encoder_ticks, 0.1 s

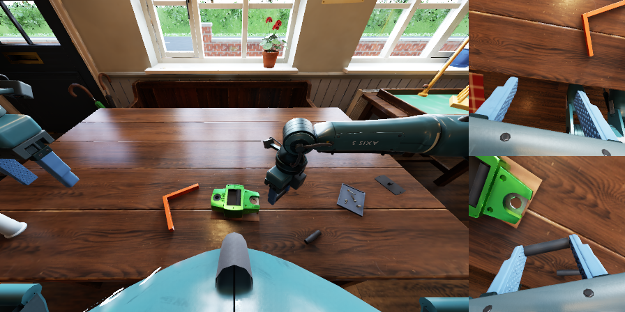R joints 95 41 -103 119 -91 80 37, 377 -134 112, -1 0 -100, 65 -76 0, 59. L joints 108 85 -79 127 110 -112 42, 296 348 285, 0 -1 -100, -7 -100 1, 76. Torso joints 341. Base. Head 0 43. Camera 112 0 514, 73 0 -68, 0 -100 0
3130,2516,877,3403,1012,2959,2469,59,3281,3012,1149,3496,3300,774,2531,76,341,0,0,2048,2047,2538

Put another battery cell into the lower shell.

3119,2399,899,3338,1023,2964,2335,49,3280,3009,1147,3496,3299,771,2537,76,341,0,0,2048,2048,2538
